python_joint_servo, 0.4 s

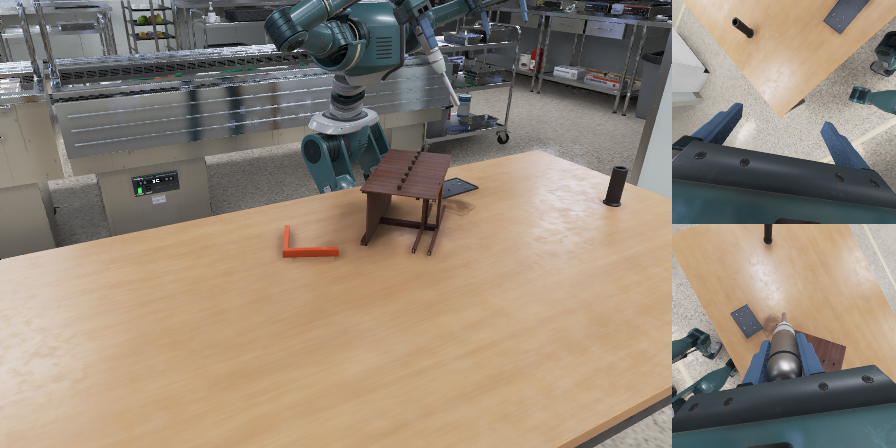R joints 124 74 -83 125 -77 91 4, 389 -268 439, 48 16 -86, 71 -65 27, 34. L joints 119 69 -78 120 -74 98 -30, 388 267 443, 39 -13 -91, -92 -12 -38, 110. Torso joints 404. Base. Camera 1012 -1501 621, -53 72 -45, 80 60 0
right.servo_j([2.161, 1.285, -1.453, 2.176, -1.342, 1.586, 0.062])
right.gripper.move(0.034)
left.servo_j([2.081, 1.213, -1.359, 2.096, -1.298, 1.713, -0.524])
left.gripper.move(0.110)
torso.move(0.404)
base.move(0.000, 0.000, 0.000)

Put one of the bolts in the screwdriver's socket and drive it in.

right.servo_j([2.163, 1.278, -1.452, 2.175, -1.343, 1.588, 0.068])
right.gripper.move(0.000)
left.servo_j([2.079, 1.219, -1.359, 2.097, -1.299, 1.710, -0.530])
base.move(-0.012, -0.027, -0.077)
